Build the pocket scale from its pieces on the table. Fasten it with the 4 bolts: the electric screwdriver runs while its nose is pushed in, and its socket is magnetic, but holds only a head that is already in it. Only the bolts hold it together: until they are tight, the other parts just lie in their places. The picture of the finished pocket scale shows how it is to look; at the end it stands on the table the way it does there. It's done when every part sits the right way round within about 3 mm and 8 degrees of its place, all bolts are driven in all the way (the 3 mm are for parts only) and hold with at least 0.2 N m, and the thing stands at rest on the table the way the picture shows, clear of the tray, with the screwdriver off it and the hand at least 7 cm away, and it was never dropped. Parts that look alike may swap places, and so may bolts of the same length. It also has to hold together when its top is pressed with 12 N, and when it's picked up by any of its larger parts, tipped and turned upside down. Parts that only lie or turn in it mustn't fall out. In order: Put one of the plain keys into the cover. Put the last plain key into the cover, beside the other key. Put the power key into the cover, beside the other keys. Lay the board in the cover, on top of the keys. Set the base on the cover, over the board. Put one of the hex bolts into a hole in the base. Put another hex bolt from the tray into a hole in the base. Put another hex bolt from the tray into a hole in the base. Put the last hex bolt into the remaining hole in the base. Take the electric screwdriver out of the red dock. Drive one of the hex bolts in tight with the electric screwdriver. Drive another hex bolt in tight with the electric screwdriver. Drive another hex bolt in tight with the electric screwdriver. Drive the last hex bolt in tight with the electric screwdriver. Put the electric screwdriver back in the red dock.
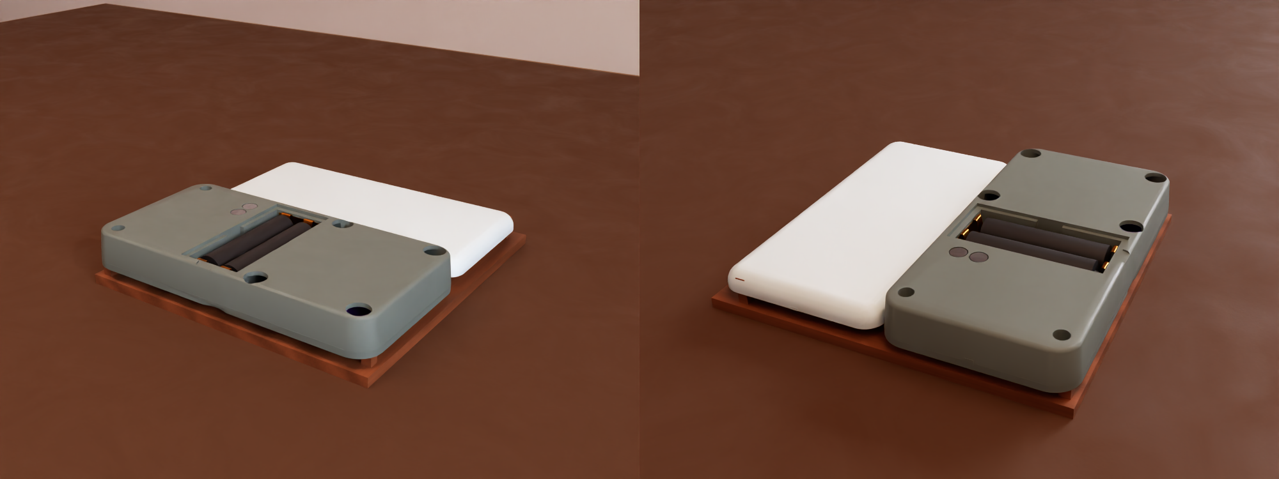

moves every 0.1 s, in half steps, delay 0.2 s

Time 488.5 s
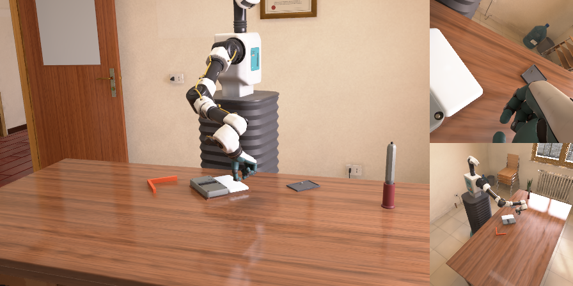C514 R518645658500600500569500572004t518533607i518561608m506544574r490540566l479539560e481572710

R560500534500510500500i500495500
R577502543500512500500i500495500
R587502546500514500500i500495500
R591502547500514500500t500501500
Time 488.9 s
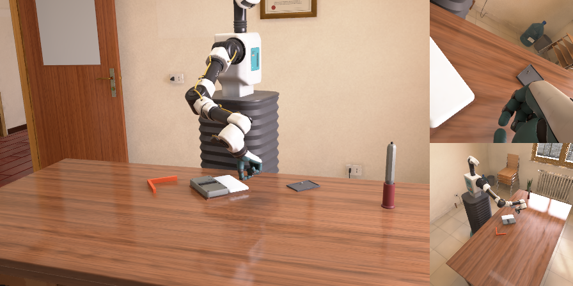C514 R525645661500600500572500570000t518537607i519556608m506544574r490540566l479539560e480573711

R591502545500514500500t499504499
R591504543498514498500t500505499
R591506545498514498500t500501499i500498499
R593506547500514500500t501502498i501496497m500500499r500500499l500500499
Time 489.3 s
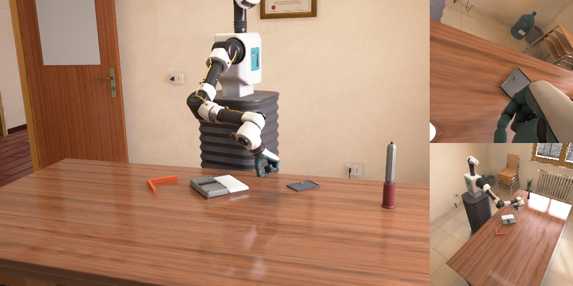C514 R544647671500600500578500562000t518539607i519552608m507543574r490540566l479539560e482580715

R591504547500514500500t501505497i502493496m500500497r500500497l501500497
R590504549500514500500t501506497m500500497
R585504546498514500500t501506497m500500497r500500497l501500497
R574504538498512500500m500500497r500500497l500500497
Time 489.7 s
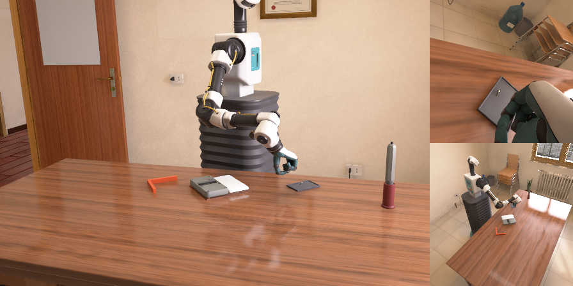C514 R563648680500600500585500553000t518540606i520551608m507543573r490540565l479539559e491591722

R558502530500508500500m500500497r500500497
R547502525500506500500m500500497r500500497l500500498
R534500519500506500500m500500497r500501497l500501498
Rm500500497l500501498
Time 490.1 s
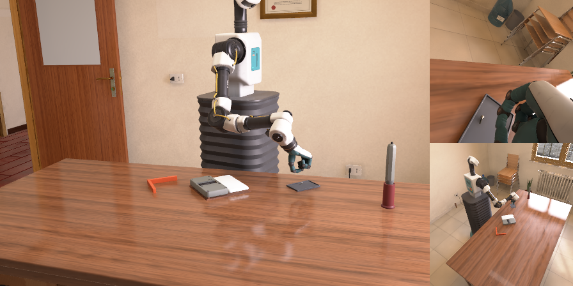C514 R579650688500600500589500546000t518540606i522550608m507544569r490540561l479539555e503599730

Rm500500497r500501498l500501498
Rr500501498
Rm500501498l500501499
Rr499501499l500501499
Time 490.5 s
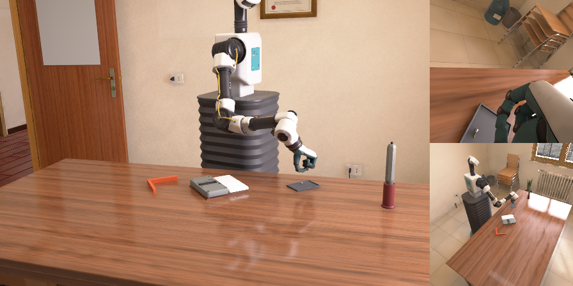C514 R583650690500600500590500544000t518540606i522550608m507544565r490541558l479540552e507600732

Rm500501499r499501499l500501499
hold
hold
Rr500501500
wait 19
R499506508
R497522520498500498500
R495534525
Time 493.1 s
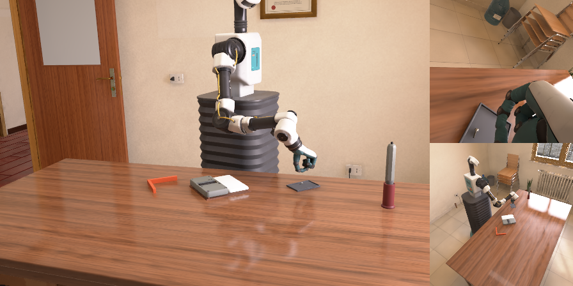C514 R583650690500600500590500544000t518540606i522550608m507545563r490543556l478542551e507600732

R493534525
R493528519
R494524513
R497520508
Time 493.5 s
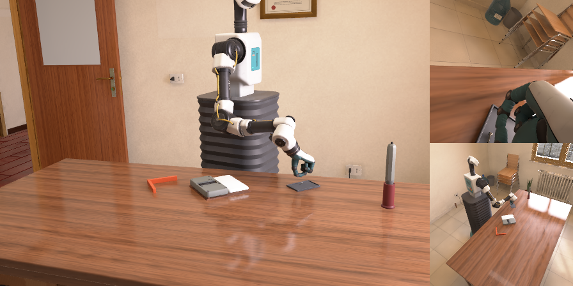C514 R582656694501600500590499544000t518540606i522550608m507545563r490543556l478542551e506603736

R499516504
R500510502
hold
hold
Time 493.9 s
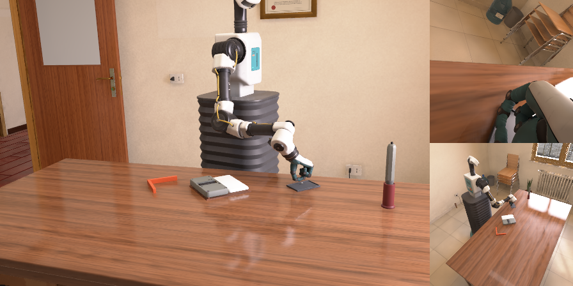C514 R581662696501600500590499544000t518540606i522550608m507545563r490543556l478542551e506604739

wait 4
R502498502
R502500502
R500502502
R500502500
R500502502
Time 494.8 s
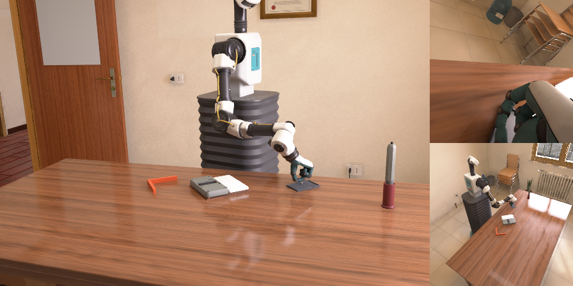C514 R582662696501600500590499544000t518540606i522550608m507545563r490543556l478542551e506604739

R502502502
R500502502
R500496502
Ri499495497
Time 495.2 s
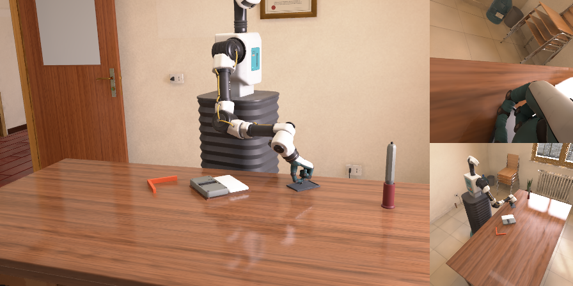C514 R582663696501600500590499544000t518540606i522550607m507545563r490543556l478542551e506604739

hold
hold
hold
hold
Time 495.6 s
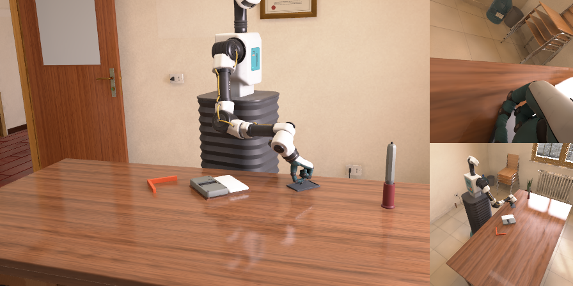C514 R582663696501600500590499544000t518540606i521550608m507545563r490543556l478542551e506604739

R502498500
R503496496
R503496494
R503496492
R503496492
R503498492
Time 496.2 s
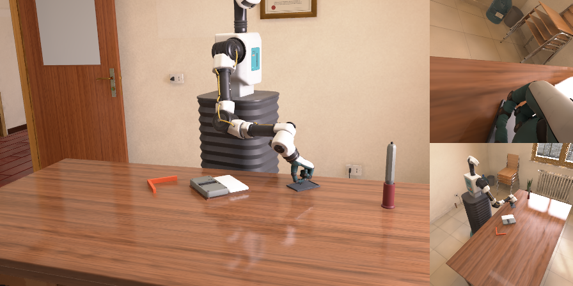C514 R582663694501600500590499544000t518540606i521550608m507545563r490543556l478542551e507603738

R505500493
R507498491
R505498491
R506498489
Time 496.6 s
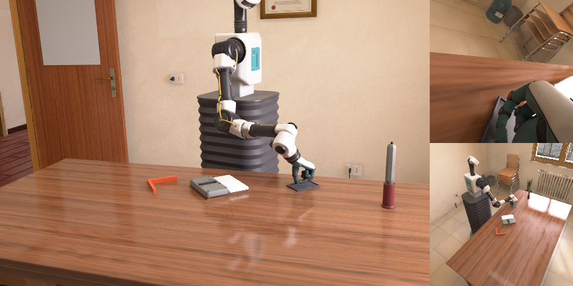C514 R583663692501600500590499544000t518540606i521550608m507545563r490543556l478542551e509603737

R505492491498498500500t501505497
R503482496t500501498i499499498m500499504r500498502l500500502
R500476500t500496500i498506499m500499509r500499504l501497504
Rt500493500i498510500m500501508r500499506l500499506
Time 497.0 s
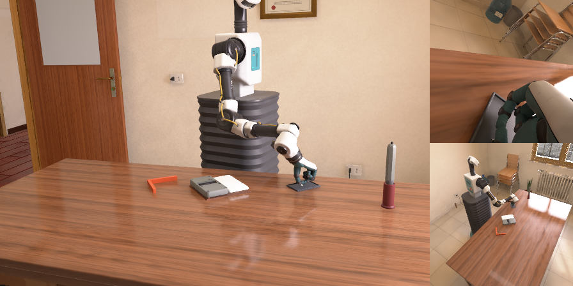C514 R584663690501600499590499545000t518540606i521550608m507545563r490543556l478542551e511602735

Rt500494501m500500506r500499505l500499504
Ri499505501m500500504
Rr500500502l500500502
Rr500500502
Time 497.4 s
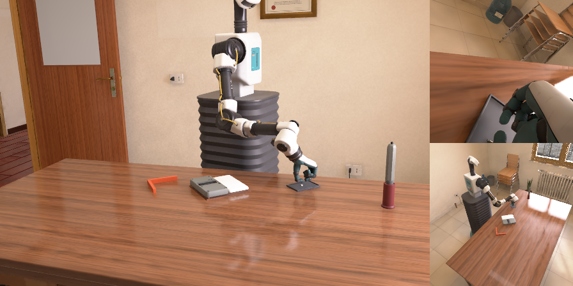C514 R584660690501600499590500545002t517534606i519559607m507545572r490541562l478540556e510602735

Rr500500502
R501488492502500500500r500499502l501499502
R503472474506500503500
R504460454509502505500
R506454442511502506500
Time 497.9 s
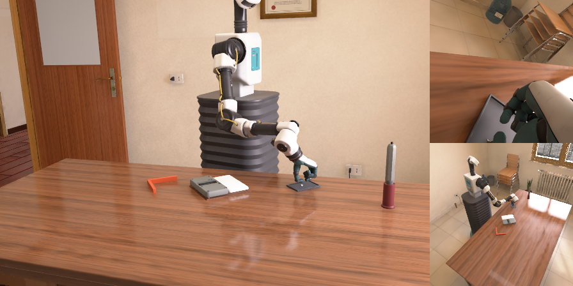C514 R584660690501600499590499545004t517533606i518561608m507544574r490541565l478540558e511601734

R506456442511500506500
R505458448509500505500
R505464460507500505500
R505466466505500505500
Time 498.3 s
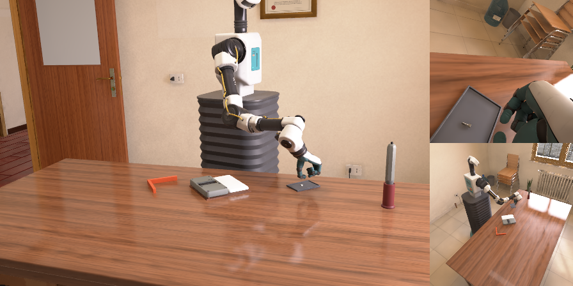C514 R585652678497600507590499544004t517533606i518561608m507544574r490540566l479539560e519594724

R503474476504500503500
hold
R498494500
hold
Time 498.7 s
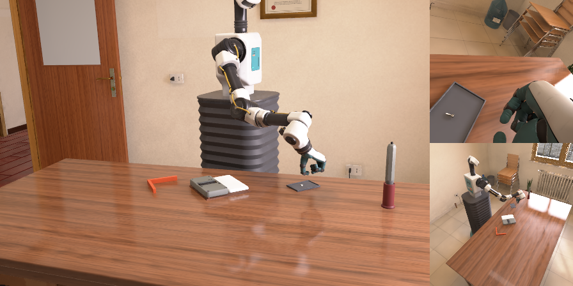C514 R586646671494599512590500544004t517533606i518561608m507544574r490540566l479539560e527586718

hold
hold
hold
hold
hold
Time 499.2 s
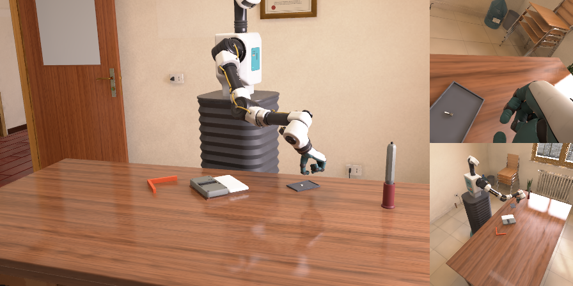C514 R586646670494599512590500544004t517533606i518561608m507544574r490540566l479539560e527586717

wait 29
R496504518498500500500
R489516539492498497500
R485524554489496494500
R484522558487496492500
R489520553489496492500
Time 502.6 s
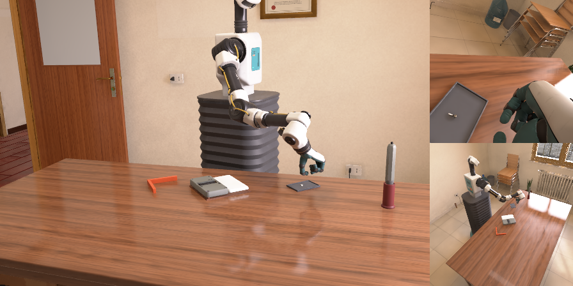C514 R585648673495599510590500544004t517533606i518561608m507544574r490540566l479539560e523590720

R492518547491496495500
R495514534494496497500
R498504516
hold
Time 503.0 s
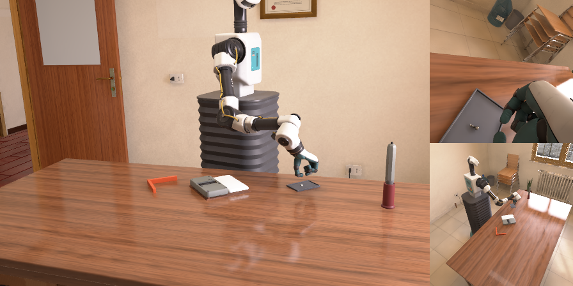C514 R582653684500600501588500547004t517533606i518561608m507544574r490540566l479539560e511598729

hold
hold
hold
hold
hold
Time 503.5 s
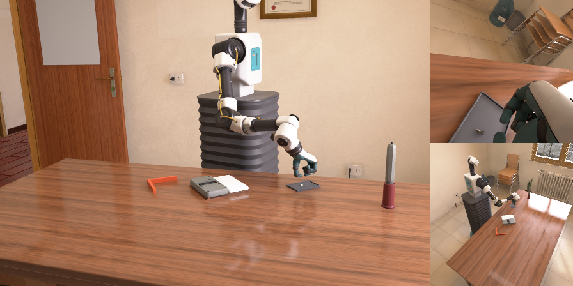C514 R582654686500600500588500548004t517533606i518561608m507544574r490540566l479539560e510599730

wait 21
R500498502
R497510508498498500500
R496524514498494500500
R494530515500492500500
R496524512500494500500
R497520508
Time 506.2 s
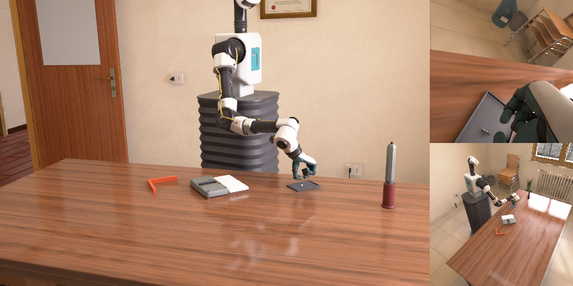C514 R582657687500600500586500550004t517533606i518561608m507544574r490540566l479539560e510599731

R499516504
R500514502
R500510502
R500504502
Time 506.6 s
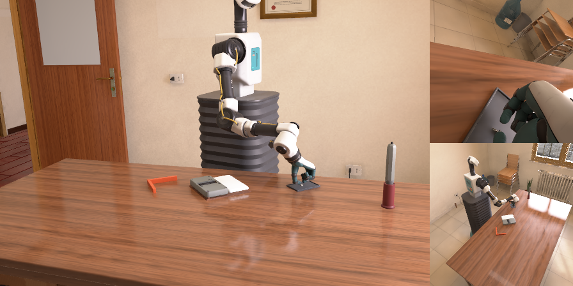C514 R581662688500600500586500552004t517533606i518561608m507544574r490540566l479539560e511600732

hold
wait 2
R500498502
hold
hold
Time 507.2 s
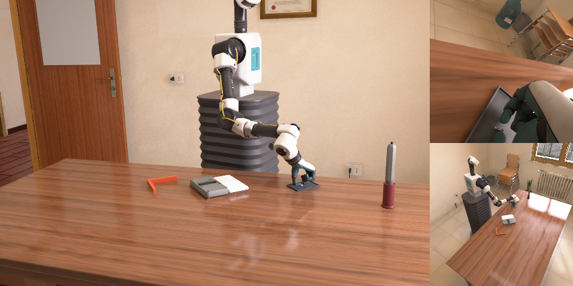C514 R581663688500600500586500552004t517533606i518561608m507544574r490540566l479539560e512600732

R500498502
R498500502
R498502502
hold
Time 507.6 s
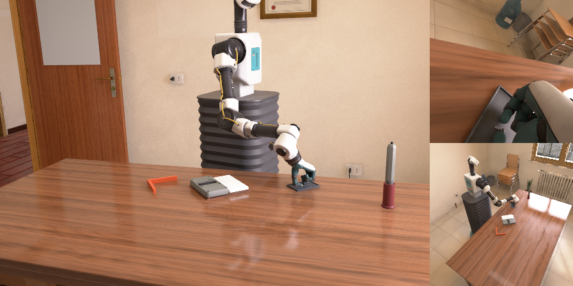C514 R581664688500600500586500552004t517533606i518561608m507544574r490540566l479539560e512600732

R500496502
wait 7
R500498502t500503500i500496500
Rt500505500i500495500
Ri500495500
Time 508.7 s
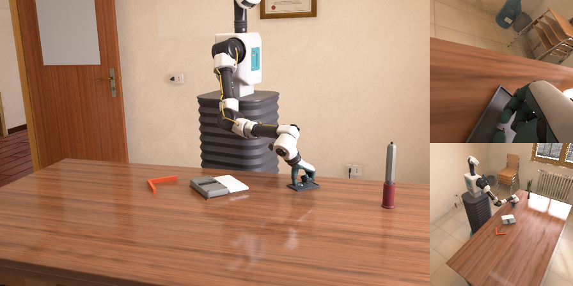C514 R581664688500600500586500552004t517533606i518561608m507544574r490540566l479539560e512600732

Ri500495500
Ri500495500
R500498502t500501500
Rt500503500i500497500
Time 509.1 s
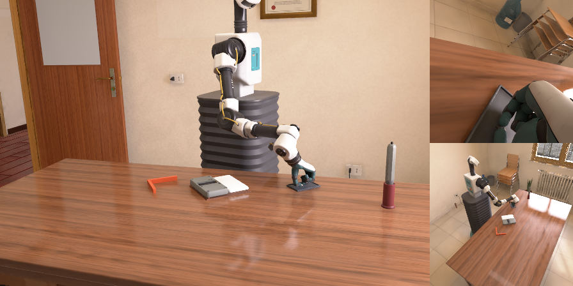C514 R581664688500600500586500552000t517538606i519555608m507544574r490540566l479539560e512600732

Rt500504500
Rt500500499i500499499
Rt501502498i501497498m500500498r500500498l500500498
Ri501496497m500500497r500500497
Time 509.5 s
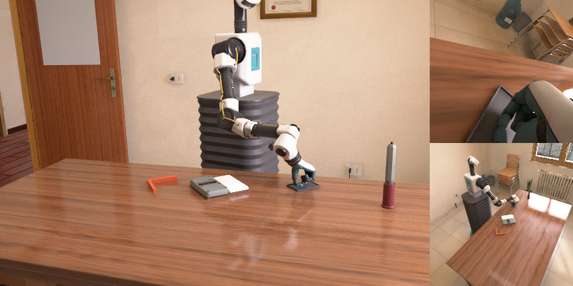C514 R581664688500600500586500552000t517539607i519552608m507544574r490540566l479539560e512600732

Rm500500497r500500497l501500497
Rt500503499m500500497r500500497
Rm500500497r500500497l501500497
Rm500500497r500500497
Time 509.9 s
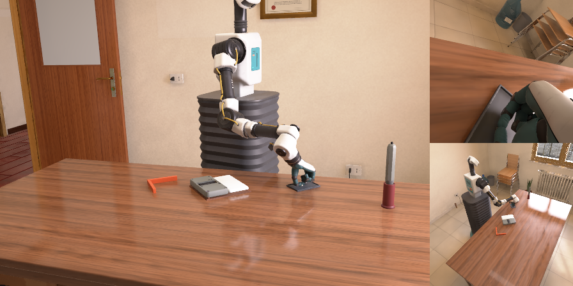C514 R581664688500600500586500552000t518539606i519552608m507544572r490540563l479539558e512600732

Rm500500497r500501498l500501498
Rm500500497r500501498
Rl500501499
Rr500501499l500501499
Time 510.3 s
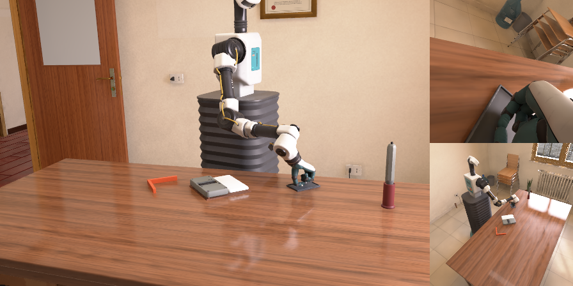C514 R581664688500600500586500552000t518539606i519552608m507544568r490540560l479539554e512600732

hold
Rr500501499
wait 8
R500496502
R502492502
R502486502
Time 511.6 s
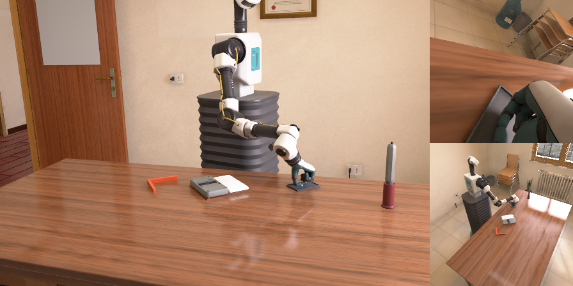C514 R581664688500600500586500552000t518539606i519552608m507544566r490542558l479541553e512600732

R500482502
hold
hold
hold
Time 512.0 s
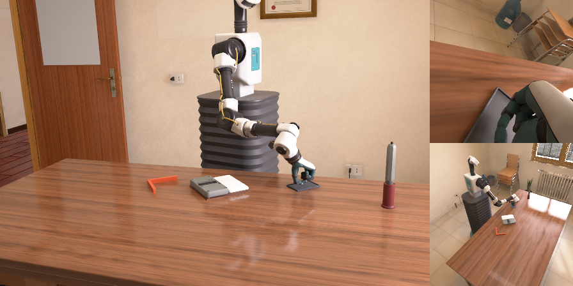C514 R581662688500600500586500552000t518539606i519552608m507544566r490542558l479541553e512600732

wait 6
R500488502t500502499
R500462500
R496440499500502500500
R486434496500510500500
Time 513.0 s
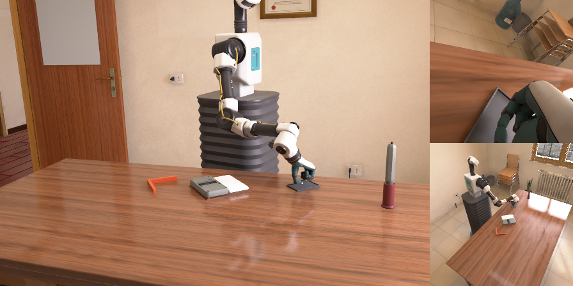C514 R581661688500600500586500552000t518539606i519552608m507544566r490542558l479541553e511600732

R477448493500520500500
R469470490500528500500
R465486489500534500500
R463492489500536498500
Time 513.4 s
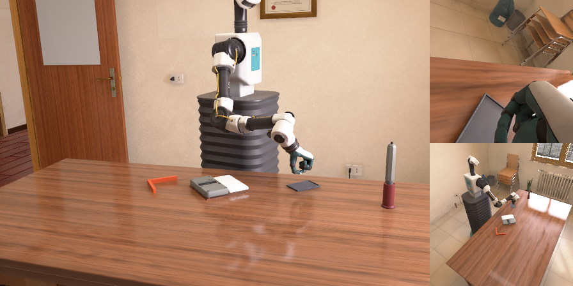C514 R578650687500600500589500545000t518539606i519552608m507544566r490542558l479541553e503598730

R463494489500536498500i501496498
R463496487500538500500
R463496487500538500500
R463494487500536500500
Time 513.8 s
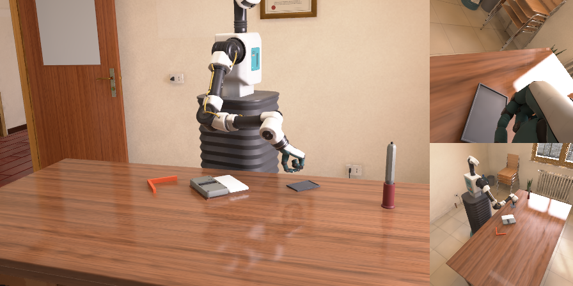C514 R571648684501600500598499521000t518539606i519552608m507544566r490542558l479541553e488595729

R463494487500536500500
R463494487500536500500
R463492487500536500500
R463494487498536500500
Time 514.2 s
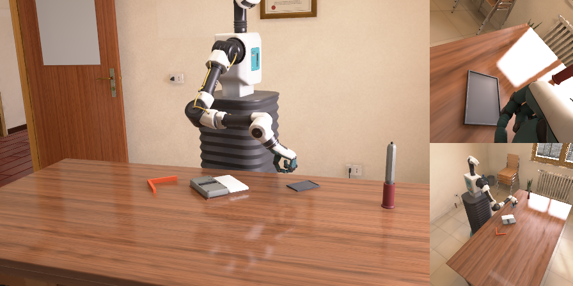C514 R563647681501600500600499494000t518539606i520552608m507544566r490542558l479541553e476589729

R463496489498536500500
R465494489500538500500
R465494487500536502500
R465494489500536502500
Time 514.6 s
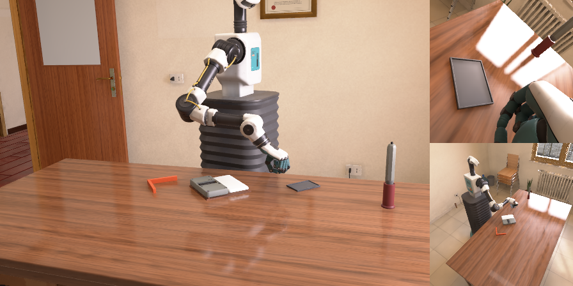C514 R555647678501600499595499468000t518539606i520552608m507544566r490542558l479541553e466583729

R465494489500534500500
R471494490500530500500
R477494493500526500500
R482494496500522500500
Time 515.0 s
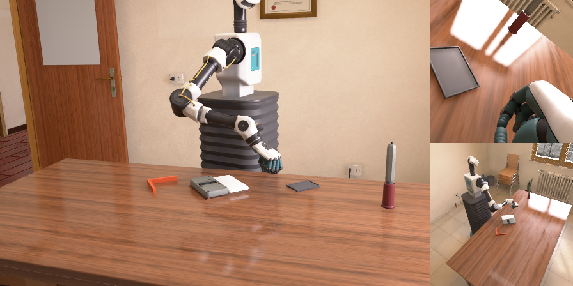C514 R547646675501600500583499445000t518539606i520552608m507544566r490542558l479541553e460577729

R486494496498516500500i500496497
hold
R500498500
hold
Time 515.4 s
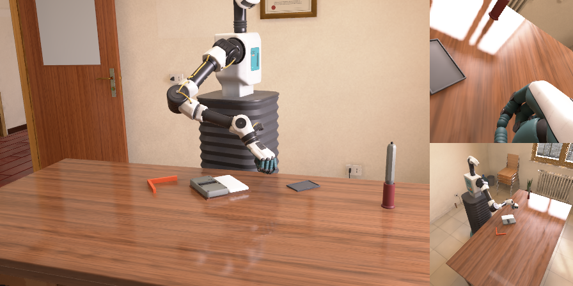C514 R543645674501600499573499432000t518539606i520552608m507544566r490542558l479541553e457574728

hold
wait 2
B500500496
B500501484
B501502468
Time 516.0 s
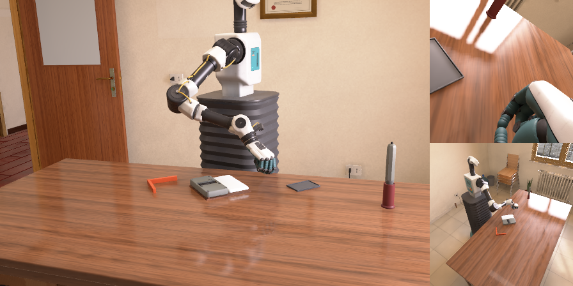C514 R542645674501600499573499432000t518539606i519551608m507544566r490542558l479541553e457574728

B501503453
B501503442
B502504433
B502504432
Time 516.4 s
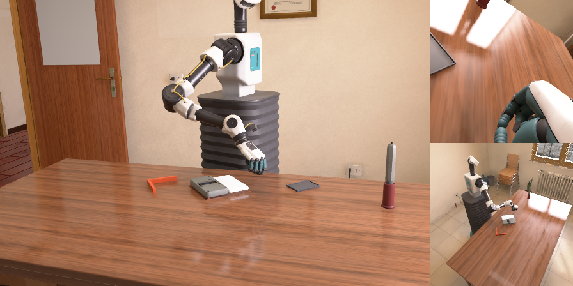C514 R531645674501600499567499426000t518539606i519551608m507544566r490542558l479541553e450574736

B501504435
B501503441
B501502454
B501502469
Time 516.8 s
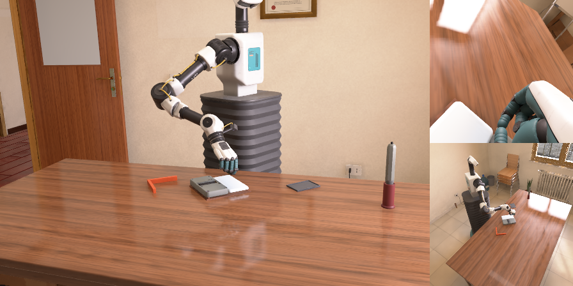C514 R504645678501600499551499414000t518539606i519551608m507544566r490542558l479541553e438574754

B501501486
hold
hold
hold
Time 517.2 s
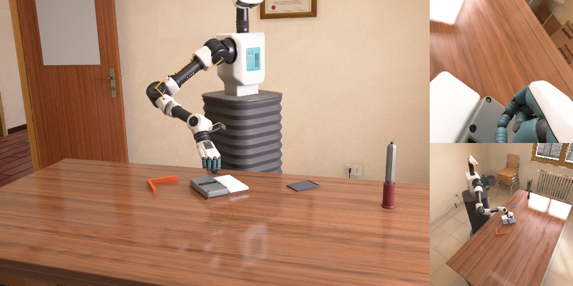C514 R491645682501600498542498409000t518539606i519551608m507544566r490542558l479541553e433573764

hold
hold
hold
Rt500502500
hold
